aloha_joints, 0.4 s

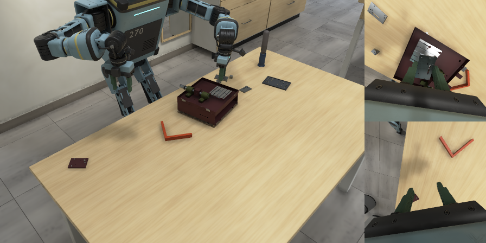R joints 112 71 -81 107 93 -100 97, 445 -402 1046, 0 0 -100, 87 48 0, 58. L joints 100 17 -77 69 -102 94 75, 588 99 955, -1 -3 -100, 43 -90 3, 38. Torso joints 457. Base. Camera 1433 -1030 1768, -55 55 -62, 71 71 0
[1.739, 0.299, -1.340, 1.201, -1.780, 1.647, 1.317, 0.35, 1.946, 1.238, -1.414, 1.867, 1.630, -1.741, 1.700, 0.53, 0.457, 0.000, 0.000, 0.000]

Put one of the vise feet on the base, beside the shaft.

[1.739, 0.300, -1.339, 1.203, -1.780, 1.647, 1.317, 0.26, 1.946, 1.237, -1.414, 1.866, 1.632, -1.741, 1.699, 0.53, 0.457, 0.000, -0.010, 0.000]
